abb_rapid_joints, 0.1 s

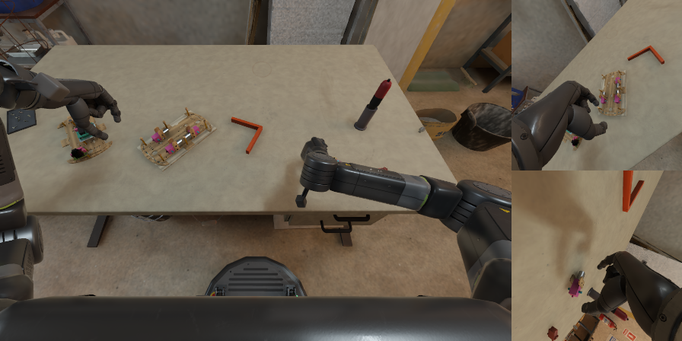R joints 53 41 -79 119 3 -95 10, 463 -225 64, 35 -78 -53, 78 55 -29, 54, tips 15 0 124, 15 95 125, 6 43 74, -10 40 66, -21 39 59. L joints 35 45 6 126 57 -111 17, 412 330 257, 0 0 -100, -99 17 0, 23, tips 15 -21 124, 16 -74 126, 6 -44 74, -10 -41 66, -21 -39 60. Torso joints 272. Base. Head 0 55. Camera 91 1 587, 53 0 -85, 0 -100 0
T_ROB_R: MoveAbsJ [52.8,41.2,-79.3,118.9,2.7,-94.6,9.9], vmax, fine, tool0;
T_ROB_R: g_MoveTo 54.4;
T_ROB_R: Set_thumb [15.1,-0.4,124.4];
T_ROB_R: Set_index [15.1,94.6,125.5];
T_ROB_R: Set_middle [6.5,43.3,73.8];
T_ROB_R: Set_ring [-9.8,40.1,65.7];
T_ROB_R: Set_little [-21.5,38.8,59.3];
T_ROB_L: MoveAbsJ [35.1,45.3,6.2,125.9,57.1,-111.4,17.3], vmax, fine, tool0;
T_ROB_L: g_MoveTo 23.0;
T_ROB_L: Set_thumb [15.0,-20.7,124.2];
T_ROB_L: Set_index [15.5,-73.6,125.9];
T_ROB_L: Set_middle [6.3,-43.8,73.8];
T_ROB_L: Set_ring [-9.6,-40.5,65.8];
T_ROB_L: Set_little [-21.3,-39.3,59.8];
Set_torso [271.5];
Set_base [0.0,0.0,0.0];
Set_head [0.1,54.9];

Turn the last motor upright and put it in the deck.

T_ROB_R: MoveAbsJ [52.6,41.4,-79.4,118.6,2.5,-94.0,10.0], vmax, fine, tool0;
T_ROB_R: g_MoveTo 54.2;
T_ROB_R: Set_thumb [15.0,-0.7,124.4];
T_ROB_R: Set_index [15.0,95.1,125.4];
T_ROB_R: Set_middle [6.5,43.2,73.4];
T_ROB_R: Set_ring [-9.8,40.1,65.8];
T_ROB_R: Set_little [-21.4,38.8,59.3];
T_ROB_L: g_MoveTo 23.2;
T_ROB_L: Set_thumb [15.0,-20.8,124.2];
T_ROB_L: Set_index [15.5,-73.5,125.9];
T_ROB_L: Set_middle [6.3,-44.0,73.6];
T_ROB_L: Set_ring [-9.6,-40.2,65.5];
T_ROB_L: Set_little [-21.2,-39.3,59.8];
Set_base [0.0,-0.1,0.0];
